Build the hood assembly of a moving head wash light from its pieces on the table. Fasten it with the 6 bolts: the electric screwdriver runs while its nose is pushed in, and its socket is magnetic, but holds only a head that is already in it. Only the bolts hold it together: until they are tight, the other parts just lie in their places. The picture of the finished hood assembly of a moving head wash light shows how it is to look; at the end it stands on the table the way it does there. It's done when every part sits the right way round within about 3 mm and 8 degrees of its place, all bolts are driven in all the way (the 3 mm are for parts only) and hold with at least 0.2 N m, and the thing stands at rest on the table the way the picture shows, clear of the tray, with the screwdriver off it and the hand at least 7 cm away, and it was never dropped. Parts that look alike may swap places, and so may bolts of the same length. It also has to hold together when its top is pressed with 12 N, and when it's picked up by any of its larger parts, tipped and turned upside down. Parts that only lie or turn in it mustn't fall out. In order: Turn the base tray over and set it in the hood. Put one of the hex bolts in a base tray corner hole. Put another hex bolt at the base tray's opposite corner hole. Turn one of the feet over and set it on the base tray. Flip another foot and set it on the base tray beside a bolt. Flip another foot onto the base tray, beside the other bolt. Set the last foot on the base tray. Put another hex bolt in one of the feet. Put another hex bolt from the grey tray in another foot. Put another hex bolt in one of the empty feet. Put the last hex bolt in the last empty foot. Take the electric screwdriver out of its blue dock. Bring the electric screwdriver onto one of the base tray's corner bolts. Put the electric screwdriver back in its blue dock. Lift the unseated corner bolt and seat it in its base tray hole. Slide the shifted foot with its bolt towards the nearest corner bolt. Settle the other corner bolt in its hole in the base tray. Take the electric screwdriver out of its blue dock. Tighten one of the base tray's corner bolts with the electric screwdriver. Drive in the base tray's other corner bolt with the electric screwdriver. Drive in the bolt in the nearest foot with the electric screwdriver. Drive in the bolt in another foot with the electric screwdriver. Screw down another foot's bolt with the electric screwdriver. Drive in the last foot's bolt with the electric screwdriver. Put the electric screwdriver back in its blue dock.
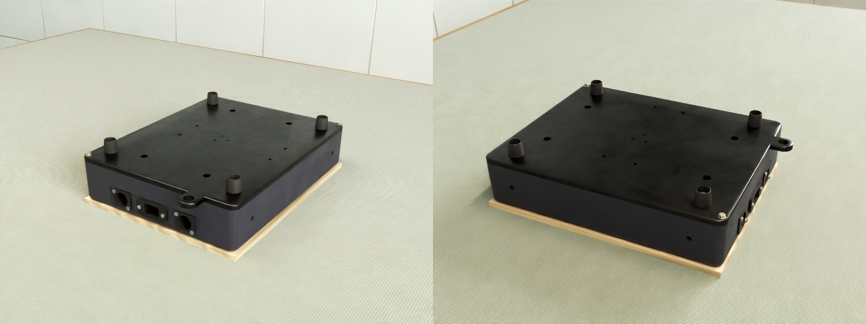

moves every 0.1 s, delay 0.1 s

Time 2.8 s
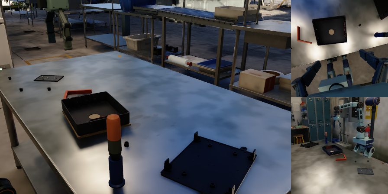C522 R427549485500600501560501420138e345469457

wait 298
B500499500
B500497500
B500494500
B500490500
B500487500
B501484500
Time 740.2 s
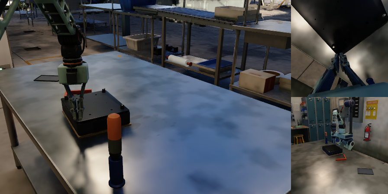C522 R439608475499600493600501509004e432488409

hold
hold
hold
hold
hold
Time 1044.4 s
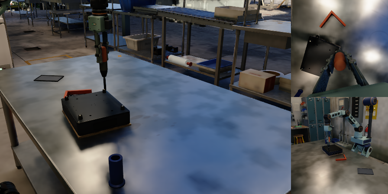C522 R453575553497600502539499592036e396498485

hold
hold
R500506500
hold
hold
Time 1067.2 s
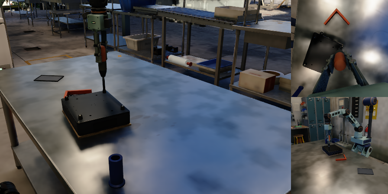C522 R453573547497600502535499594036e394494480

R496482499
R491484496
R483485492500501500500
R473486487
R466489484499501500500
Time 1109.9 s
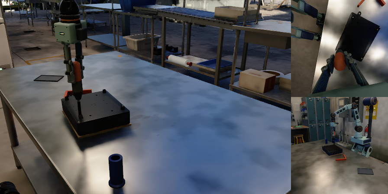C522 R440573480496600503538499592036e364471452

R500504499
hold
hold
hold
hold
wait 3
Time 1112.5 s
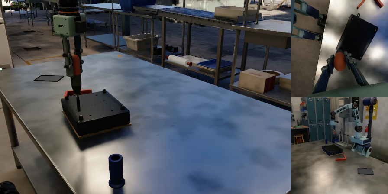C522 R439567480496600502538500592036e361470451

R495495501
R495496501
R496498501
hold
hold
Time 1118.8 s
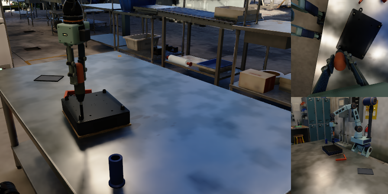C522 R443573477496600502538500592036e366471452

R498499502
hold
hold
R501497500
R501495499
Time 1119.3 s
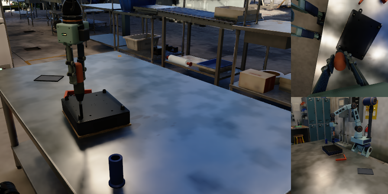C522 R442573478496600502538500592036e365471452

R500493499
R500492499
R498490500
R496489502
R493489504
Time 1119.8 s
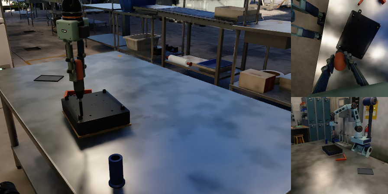C522 R442570477496600502538500592036e364471451

R492490506
R492492506
R492493505
R493495504
R496496503
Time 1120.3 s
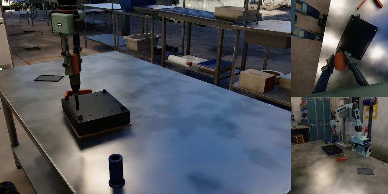C522 R438565480496600502538500592036e360470451

hold
hold
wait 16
R501500500
R502501500
R504503499
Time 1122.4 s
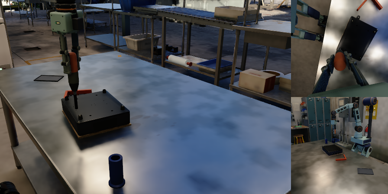C522 R437565481496600502538500592036e359470451

R505505498
R505507499499501499500
R504507500
R501504500500500500500
R500502499
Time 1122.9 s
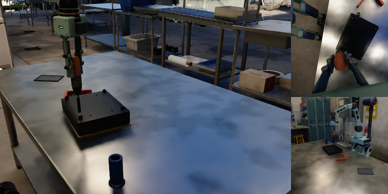C522 R440568480497600501539500592036e362470452

hold
hold
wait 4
R500500500
R501502501
R501504501
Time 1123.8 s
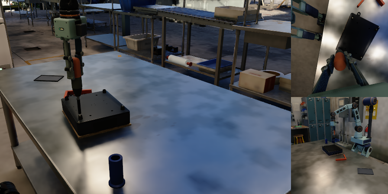C522 R440570480496600501539500592036e362471452

R500505500
R499504500
R500505500
hold
R500503500
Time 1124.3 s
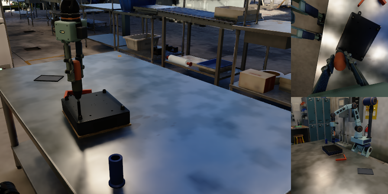C522 R440572480496600501539501592036e364471452

R500503500
hold
hold
R501504500
hold
hold
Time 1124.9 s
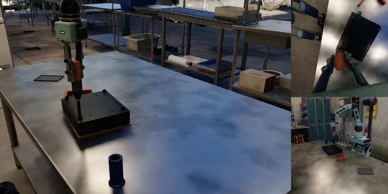C522 R440572480495600501539501592036e364471452

hold
R500504500
hold
R501504500
hold
hold
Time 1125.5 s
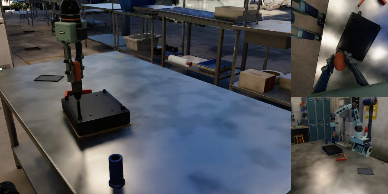C522 R440572480495600501539501592036e364471452

hold
hold
R501504499
hold
hold
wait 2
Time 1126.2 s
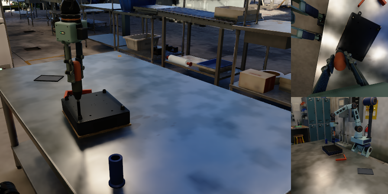C522 R440572480495600501539501592036e364471452

hold
hold
hold
R501504500
hold
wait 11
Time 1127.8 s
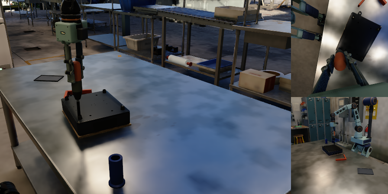C522 R440573480495600501539501592036e365471452

hold
hold
hold
hold
hold
R500504500
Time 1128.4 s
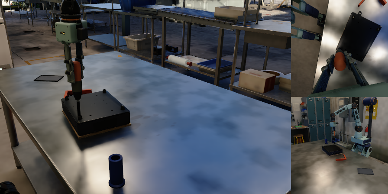C522 R440573480495600501539501592036e365471452

hold
hold
hold
R500504500
R501504500
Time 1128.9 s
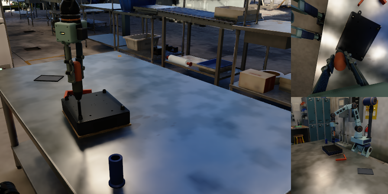C522 R440573480496600501539500592036e364471452

R501504500
R501504500
R501504500
R502504500
hold
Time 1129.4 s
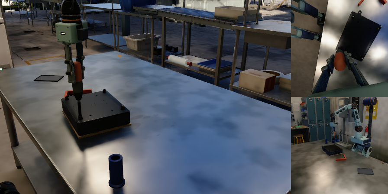C522 R440573480496600501539501592036e365471452

R501504500
R501504500
R501504500
R500504500
hold
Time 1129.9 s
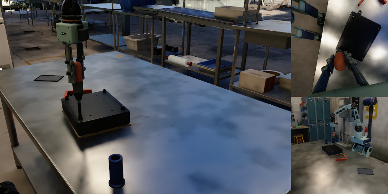C522 R441573480495600501539501592036e365471452

R499504500
hold
hold
hold
hold
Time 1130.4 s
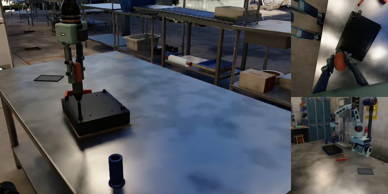C522 R440573480496600501539500592036e365471452

hold
hold
hold
R500504500
R499504500
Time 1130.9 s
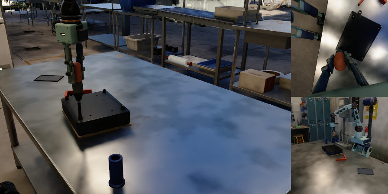C522 R440574480496600501539501592036e365471452

hold
R499504500
hold
R500504500
R500504500
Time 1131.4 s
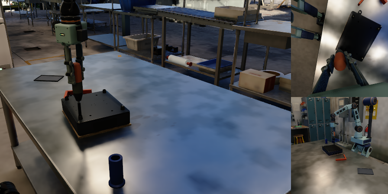C522 R440574480496600501539500592036e364471452

hold
hold
R500505500
hold
R500504500
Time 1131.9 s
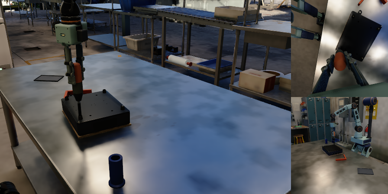C522 R440574480496600501539500592036e365471452

hold
hold
hold
R500504500
hold
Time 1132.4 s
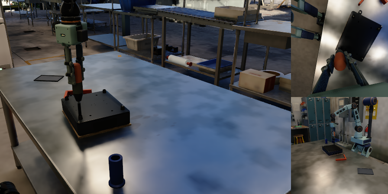C522 R440574480496600501539500592036e365471452

hold
hold
hold
hold
hold
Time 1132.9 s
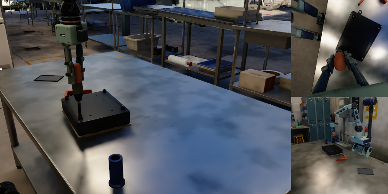C522 R440574480496600501539500592036e365471452

hold
hold
hold
hold
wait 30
R500502500500498500500
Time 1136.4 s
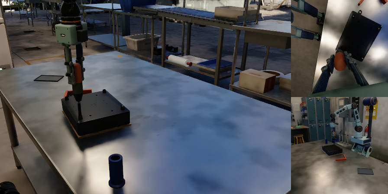C522 R440574480496600501539500592036e365471452

R499500500
R499498500500498500500
R499496500500497500500
R500493500500497500500
R500487500
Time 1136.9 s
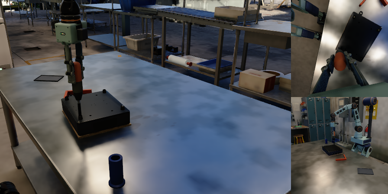C522 R440573480496600501536500593036e364471452

R501483500500501500500
R504484502500504500500
R509484505500508500500
R514486508500514500500
R519490512500519500500
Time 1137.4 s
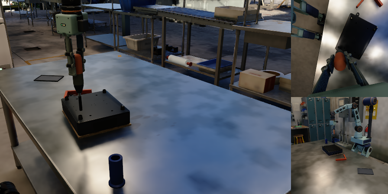C522 R442566481496600501540500592036e363471452

R524493514500524499500
R526495515500527499500
R526496516501527500500
R527498517501528500500
R528499517500529499500
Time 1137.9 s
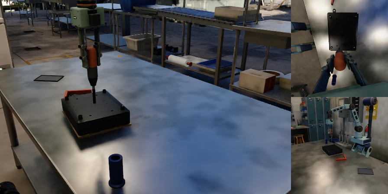C522 R455562489497600502576501565036e374475456

R527499515500528499500
R527500515500528499500
R526502516500528500500
R525502516500526499500
R522503514500522499500
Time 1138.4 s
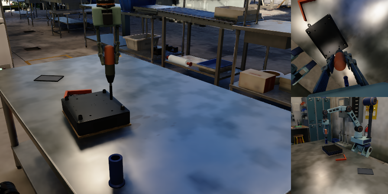C522 R470563497499600503599501516036e387483464

R517502510500518499500
R511502507501513499500
R506500504501507499500
R502499501500503500500
hold
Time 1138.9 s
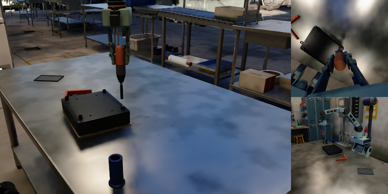C522 R478564503501600503599499487036e394489469

hold
hold
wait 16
R500500499
R500501499
R500503498
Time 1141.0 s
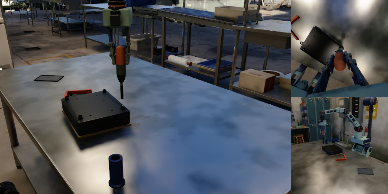C522 R478565503501600503599500486036e394489469

R500505496
R501507495
R501507496
R500505498
R500503499
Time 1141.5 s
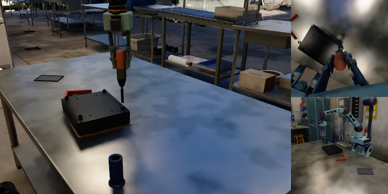C522 R478568501501600503599500486036e394490469

hold
hold
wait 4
R499499499
R499502499
R499504500
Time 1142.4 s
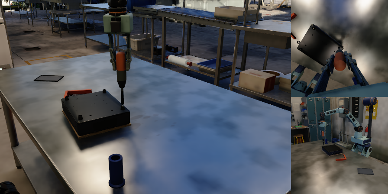C522 R478570501501600503599500486036e394490469

R499505500
R500505500
R499506500500500500500
hold
hold
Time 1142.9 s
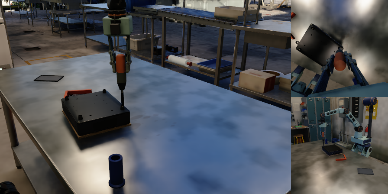C522 R478572500502600503599499486036e394489469

R500504500
R500505500
hold
R499505500
R499506500
hold
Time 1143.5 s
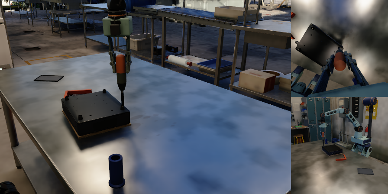C522 R478572500502600503599499486036e394489469

R500505500
hold
hold
hold
R500506500
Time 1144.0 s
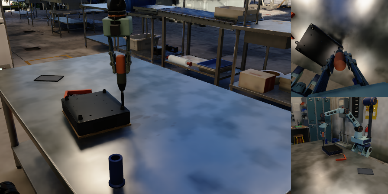C522 R478572500502600503599499486036e394489469

hold
hold
hold
hold
hold
hold
